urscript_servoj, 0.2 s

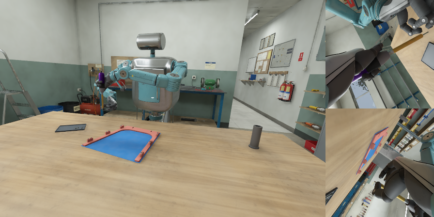R joints 40 53 -71 122 -42 -28 8, 508 -119 105, 98 0 -19, 0 100 1, 5, tips 17 32 107, 18 62 108, 6 43 74. L joints 82 15 -74 91 82 -30 -90, 553 -153 252, 73 -58 -36, 63 77 5, 0, tips 66 -95 79, 21 -30 75, 5 -27 63. Torso joints 250. Base. Camera 1187 598 353, -89 -40 -24, -42 91 4
servoj([0.6958, 0.9275, -1.2387, 2.1344, -0.7367, -0.4964, 0.1414]) # right
rq_move(241) # right
set_thumb([0.017, 0.032, 0.107]) # right
set_index([0.018, 0.062, 0.108]) # right
set_middle([0.006, 0.043, 0.074]) # right
servoj([1.4229, 0.2544, -1.2965, 1.5855, 1.4392, -0.5153, -1.5766]) # left
rq_move(255) # left
set_thumb([0.066, -0.095, 0.079]) # left
set_index([0.021, -0.030, 0.075]) # left
set_middle([0.005, -0.027, 0.063]) # left
set_torso([0.250])
set_base([0.000, 0.000, 0.0000])

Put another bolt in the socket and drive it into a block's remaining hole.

servoj([0.6385, 0.9423, -1.2275, 2.1924, -0.7601, -0.5510, 0.1541]) # right
rq_move(251) # right
set_thumb([0.018, 0.036, 0.106]) # right
set_index([0.019, 0.057, 0.107]) # right
set_middle([0.006, 0.043, 0.075]) # right
servoj([1.4339, 0.2545, -1.2937, 1.5915, 1.4351, -0.5258, -1.5570]) # left
rq_move(254) # left
set_thumb([0.065, -0.095, 0.080]) # left
set_index([0.022, -0.030, 0.067]) # left
set_middle([0.006, -0.032, 0.057]) # left
